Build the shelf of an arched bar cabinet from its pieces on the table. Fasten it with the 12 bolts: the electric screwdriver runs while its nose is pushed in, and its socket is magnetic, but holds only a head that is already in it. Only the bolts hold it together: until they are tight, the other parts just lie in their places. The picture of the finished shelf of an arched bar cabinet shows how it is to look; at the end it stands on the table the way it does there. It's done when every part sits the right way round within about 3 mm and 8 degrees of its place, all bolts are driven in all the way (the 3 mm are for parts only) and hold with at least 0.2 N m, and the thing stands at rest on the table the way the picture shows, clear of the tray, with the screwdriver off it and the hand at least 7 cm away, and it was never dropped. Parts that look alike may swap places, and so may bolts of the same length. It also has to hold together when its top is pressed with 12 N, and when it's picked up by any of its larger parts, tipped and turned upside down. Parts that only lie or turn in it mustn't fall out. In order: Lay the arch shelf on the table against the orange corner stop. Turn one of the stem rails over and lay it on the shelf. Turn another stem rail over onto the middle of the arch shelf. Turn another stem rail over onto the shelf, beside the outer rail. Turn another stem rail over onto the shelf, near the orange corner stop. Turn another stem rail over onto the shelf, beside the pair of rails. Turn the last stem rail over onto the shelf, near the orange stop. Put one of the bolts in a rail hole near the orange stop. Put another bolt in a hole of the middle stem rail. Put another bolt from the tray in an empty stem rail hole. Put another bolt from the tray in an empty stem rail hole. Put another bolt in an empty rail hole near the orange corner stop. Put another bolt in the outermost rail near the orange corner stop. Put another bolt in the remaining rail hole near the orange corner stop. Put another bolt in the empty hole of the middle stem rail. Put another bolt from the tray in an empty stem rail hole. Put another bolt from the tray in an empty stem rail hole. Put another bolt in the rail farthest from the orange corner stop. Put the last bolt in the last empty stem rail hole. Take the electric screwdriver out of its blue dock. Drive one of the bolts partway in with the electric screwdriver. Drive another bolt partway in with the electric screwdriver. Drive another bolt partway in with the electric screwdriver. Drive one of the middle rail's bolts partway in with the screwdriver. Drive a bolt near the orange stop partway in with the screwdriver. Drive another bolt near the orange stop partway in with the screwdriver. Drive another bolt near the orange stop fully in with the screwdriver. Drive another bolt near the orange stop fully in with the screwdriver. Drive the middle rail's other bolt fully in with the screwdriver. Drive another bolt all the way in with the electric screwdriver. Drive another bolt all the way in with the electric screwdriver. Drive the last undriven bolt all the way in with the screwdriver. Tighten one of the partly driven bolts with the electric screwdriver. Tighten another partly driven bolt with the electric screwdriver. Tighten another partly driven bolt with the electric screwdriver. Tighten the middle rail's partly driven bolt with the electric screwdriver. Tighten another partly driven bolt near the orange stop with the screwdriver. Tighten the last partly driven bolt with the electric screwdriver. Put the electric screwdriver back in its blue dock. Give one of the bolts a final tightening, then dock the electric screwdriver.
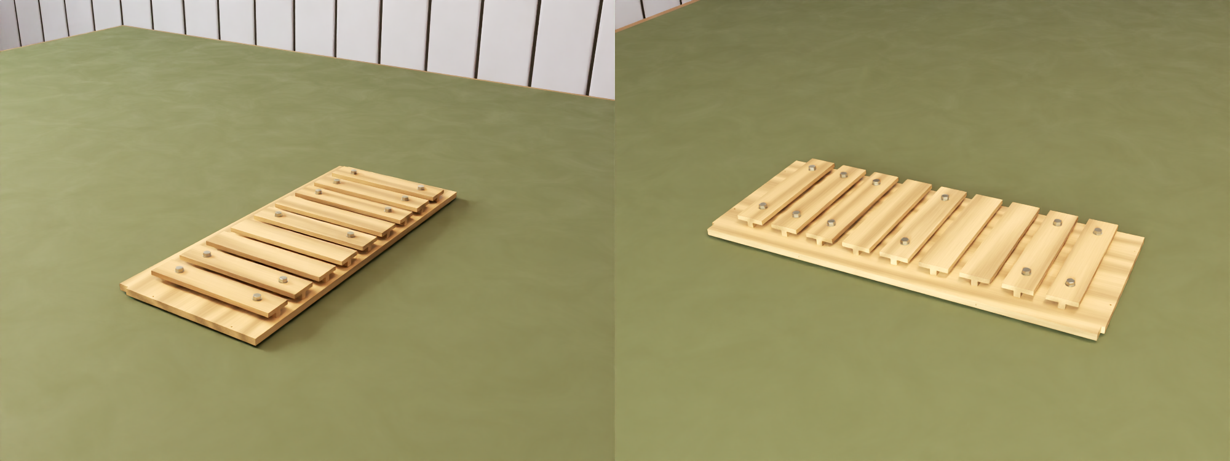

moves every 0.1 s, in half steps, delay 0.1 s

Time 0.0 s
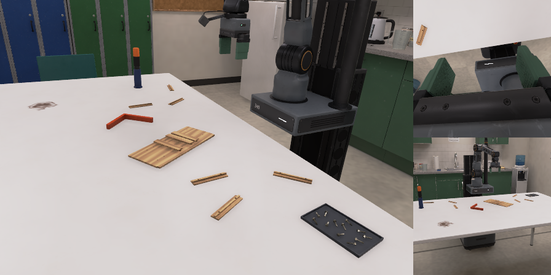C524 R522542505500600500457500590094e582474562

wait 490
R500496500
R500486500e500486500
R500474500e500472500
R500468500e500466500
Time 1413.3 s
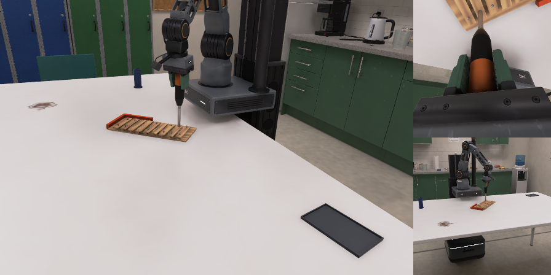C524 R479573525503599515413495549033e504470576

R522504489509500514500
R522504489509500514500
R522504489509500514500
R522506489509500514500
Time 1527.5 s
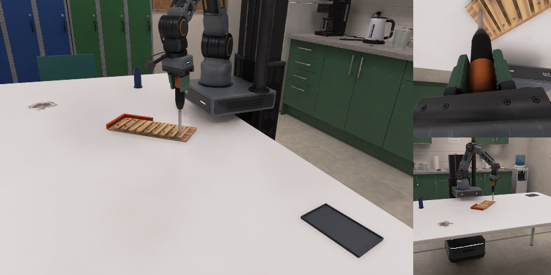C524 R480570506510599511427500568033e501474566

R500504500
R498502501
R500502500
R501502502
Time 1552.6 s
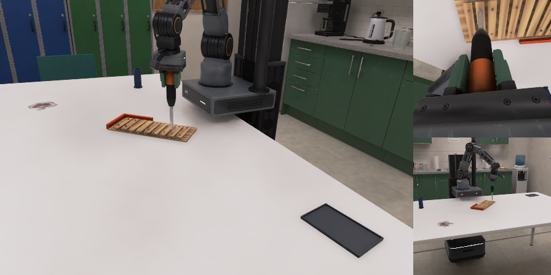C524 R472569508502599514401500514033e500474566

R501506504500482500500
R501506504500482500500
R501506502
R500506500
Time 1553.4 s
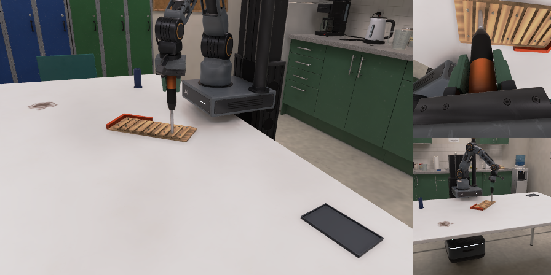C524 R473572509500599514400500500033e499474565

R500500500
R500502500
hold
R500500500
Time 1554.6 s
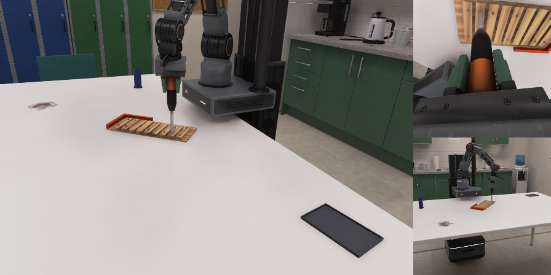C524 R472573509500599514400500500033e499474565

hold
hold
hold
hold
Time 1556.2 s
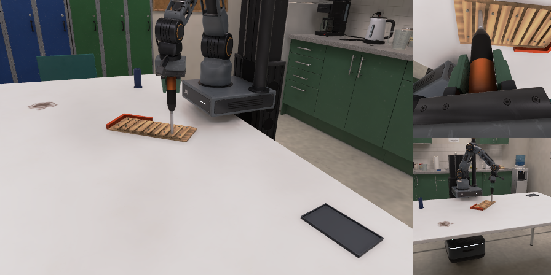C524 R472573509500599514400500500033e499474565

R500504500
R500506500
R500506500
R500506500
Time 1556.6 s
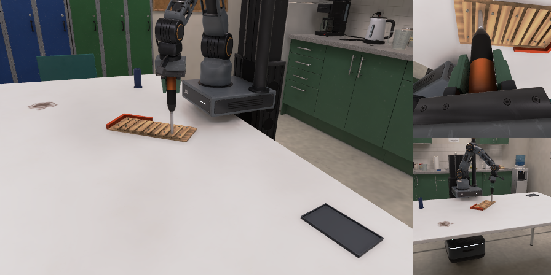C524 R472573509500599514400500500033e499474565

R501506502
R501506502
R501506502
R500508500
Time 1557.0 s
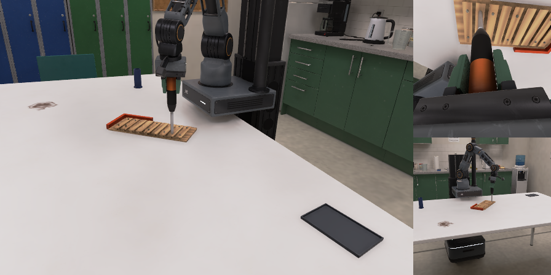C524 R472573509500599514400500500033e499474565

hold
hold
R501508502
hold
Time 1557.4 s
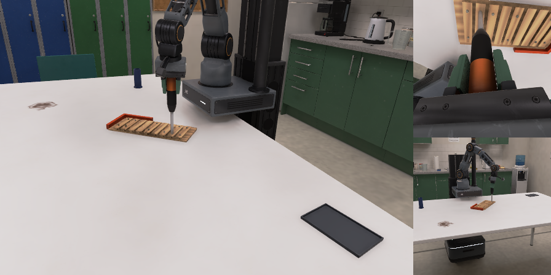C524 R472574509500599514400500500033e499474564

R500508500
R500508500
hold
R501508502
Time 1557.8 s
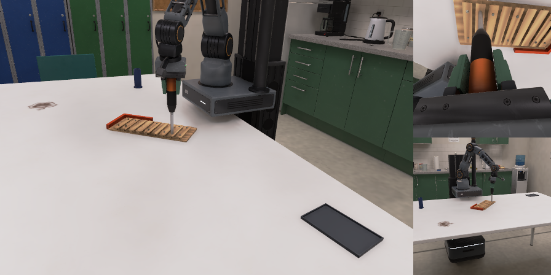C524 R472574509500599514400500500033e499475564

R501510502
hold
hold
R500510500
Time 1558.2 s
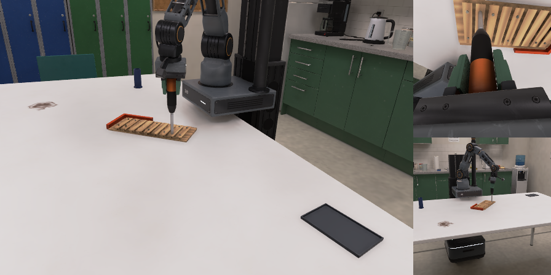C524 R472574509500599514400500500033e499475564

hold
hold
R500498500500500500500
hold
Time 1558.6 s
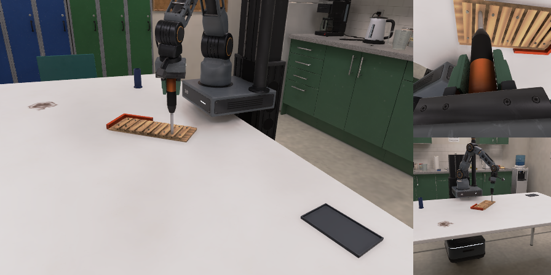C524 R472574509500599514400500500033e499475564

hold
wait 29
R501504502
R501506502
hold
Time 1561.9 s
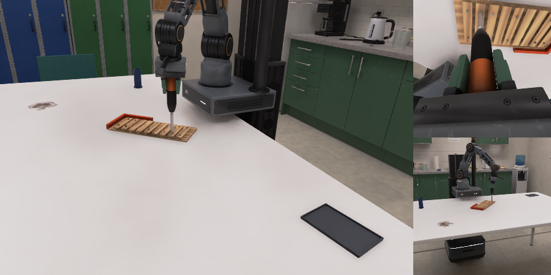C524 R472574509500599514400500500033e499474564

R501508502
R501508502500502500500
R501510502
hold
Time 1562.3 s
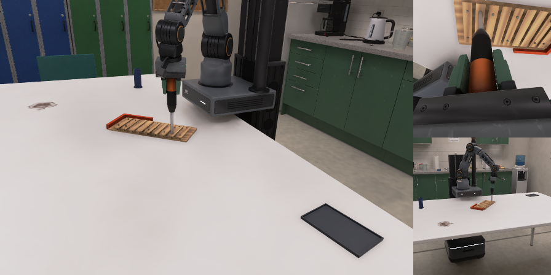C524 R473574509500599514400500500033e499474564

R500510500
R500510500
R501512502
R501514502
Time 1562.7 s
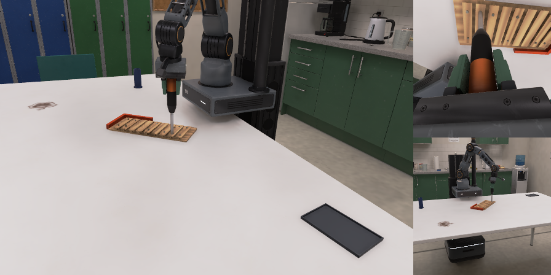C524 R473574509500599514400500500033e499475564

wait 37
R499510502
R499502502
R494500502501500496500
R490504501500500494500
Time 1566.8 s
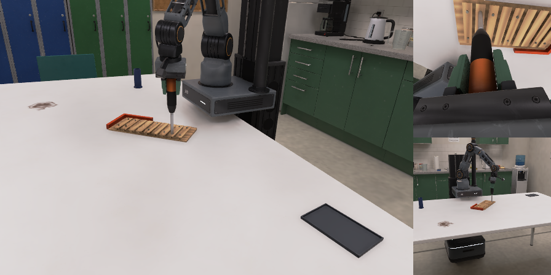C524 R472574509500599514400500500033e499475564

R484506501501500489500
R479506500500500485500
R477506501499502484500
R475508501501502483500
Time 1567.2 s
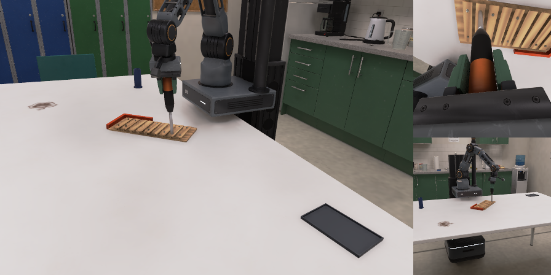C524 R468574509510598514401511500033e495476562

R475508501501502483500
R473510502499500484500
R475510501499500484500
R475510499501500483500
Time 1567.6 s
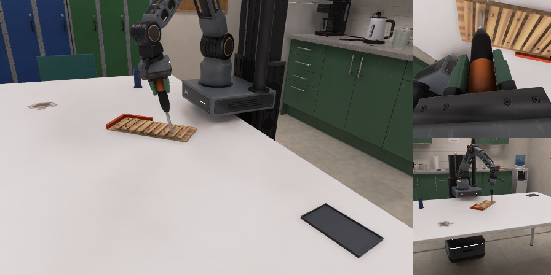C524 R463575509524596514403524500033e488479560

R475510499502500485500
R477512501500500485500
R482512501498500488500
R484510501499500490500
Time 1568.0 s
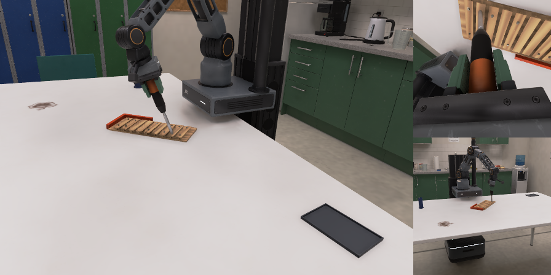C524 R458576509537592514407537500033e482484557

R485508500500500492500
R487508500500500492500
R492506500501500496500
R496500499
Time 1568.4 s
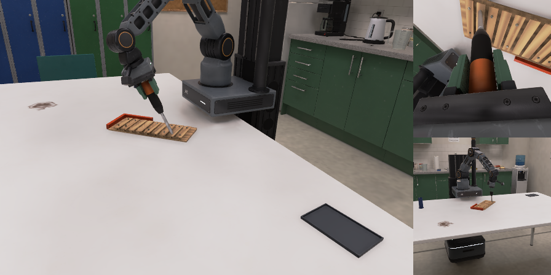C524 R455577509544589514411545500033e478487555

R498494501
R498488501500500500500
R500484500
R500484500
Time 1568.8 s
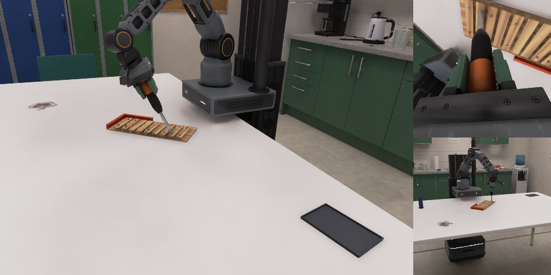C524 R455576509544589514410545500033e479486556

R502482501501500502500
R504476501500502506500
R509476501502508512500
R514480504503512518500
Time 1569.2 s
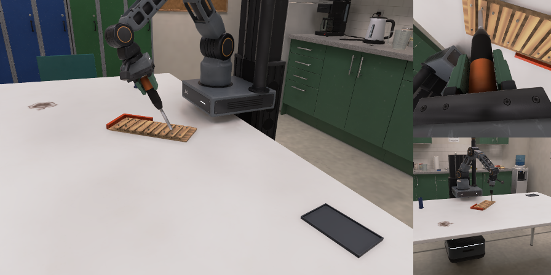C524 R455572509541590514409541502033e482483558

R518484503503514524500
R521484502504516528500
R523486501505518530500
R525490501503520530500
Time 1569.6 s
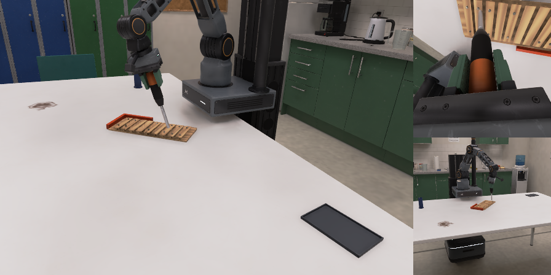C524 R460568509525596513404523514033e490477563

R523494499502518529500
R520494498503514524500
R514496498503510516500
R508496500502506508500
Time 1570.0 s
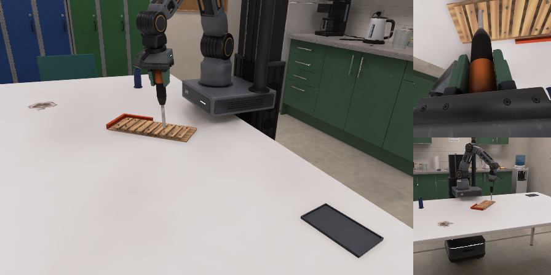C524 R464567509506599513403503526033e496474566

R502498501501502504500
hold
hold
hold
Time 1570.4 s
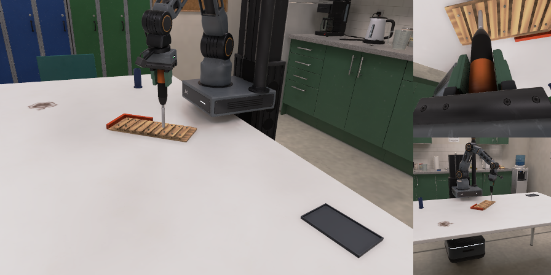C524 R465567509504599514404500528033e497474566

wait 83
R501502502
R501506504500502500500
R502508506
R502508506
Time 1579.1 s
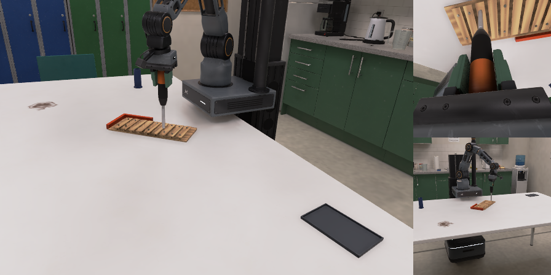C524 R465569510504599514404500528033e497474566

R502508506500502500500
R501508504
R501506502
R501506502
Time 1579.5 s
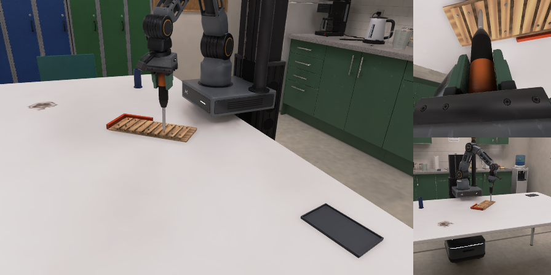C524 R465571511504599514404500529033e496474566

R500506500
R500506500
hold
R500500500
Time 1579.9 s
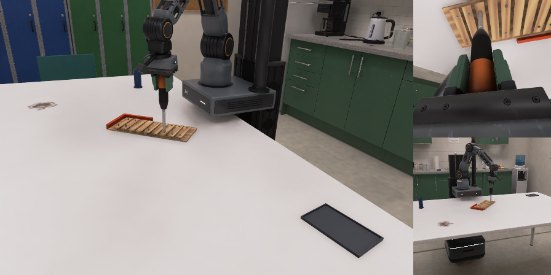C524 R465572511504599514404500529033e496475565

R500500500
R500502500
hold
R501502502
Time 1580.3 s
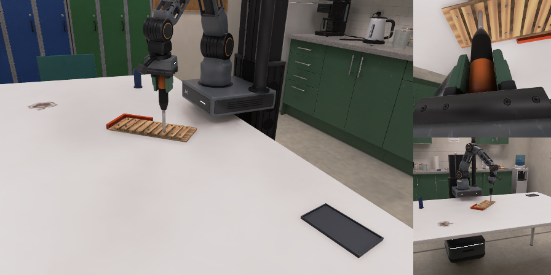C524 R465573511504599514404500529033e496475565

hold
R500504500
R500504500
hold
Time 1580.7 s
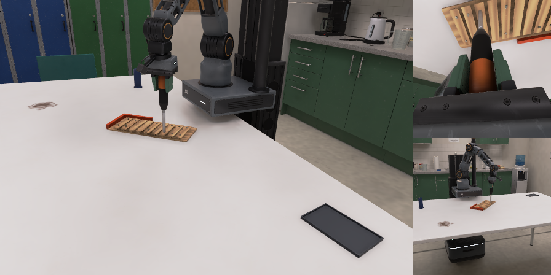C524 R465573511504599514404500529033e496475565

R500498500
hold
hold
hold
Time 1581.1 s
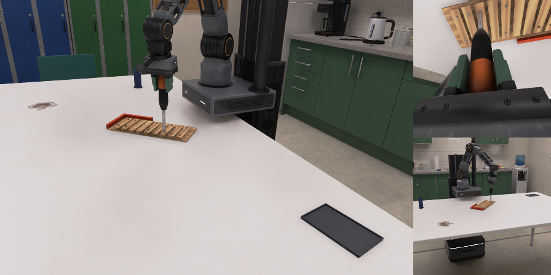C524 R465573511504599514404500529033e496475565

hold
hold
hold
hold
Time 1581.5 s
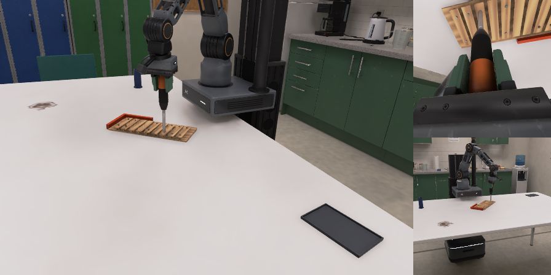C524 R465573511504599514404500529033e496475565

hold
hold
hold
hold
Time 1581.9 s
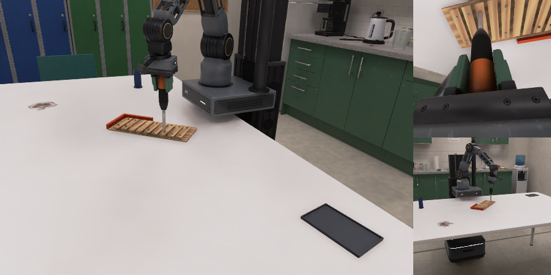C524 R465573511504599514404500529033e496475565

hold
hold
hold
hold
